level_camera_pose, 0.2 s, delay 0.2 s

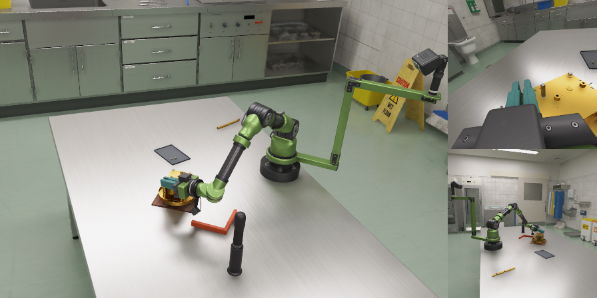R -149 973 1438, -82 21 53, 54 -1 84, 8. Camera 1079, 3 50 87, 100 -7 0
R463743610418521553554499584008

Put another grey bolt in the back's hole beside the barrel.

R463743610418521553554499584006
